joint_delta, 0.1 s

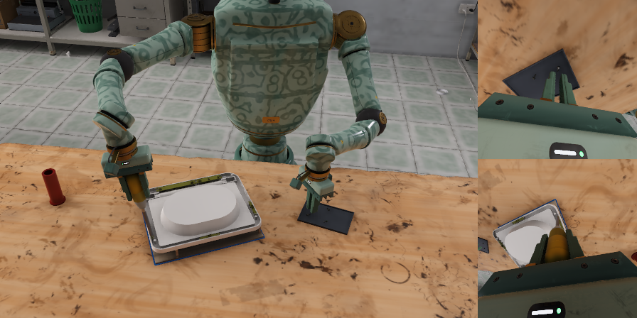R joints 99 48 -88 62 127 -102 41, 611 -387 198, 8 14 -99, 9 -99 -13, 33. L joints 54 13 -51 85 90 -131 -149, 508 87 34, 0 0 -100, -92 -40 0, 10. Torso joints 284. Base. Camera 1461 -178 937, -80 4 -60, 5 100 0

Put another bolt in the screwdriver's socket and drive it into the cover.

R499503500504499502500467 L500500500500500500500501 B500500500
